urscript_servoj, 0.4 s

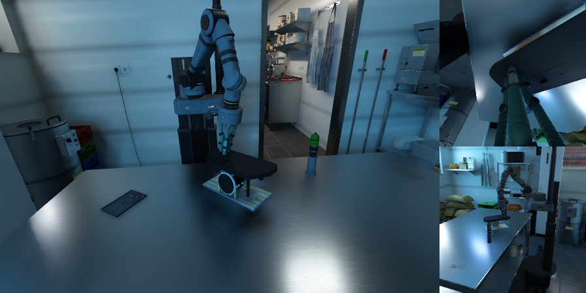R joints -11 -24 36 126 -16 33 -111, 429 155 148, -11 -16 -98, 57 80 -19, 23. Torso joints 818. Base. Camera 1293 115 512, -93 2 -37, 4 100 -5
servoj([-0.1922, -0.4158, 0.6202, 2.2074, -0.2830, 0.5762, -1.9306])
rq_move(210)
set_torso([0.818])
set_base([0.000, 0.000, 0.0000])

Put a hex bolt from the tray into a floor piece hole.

servoj([-0.1561, -0.4356, 0.5303, 2.3114, -0.2094, 0.4692, -1.9589])
rq_move(171)
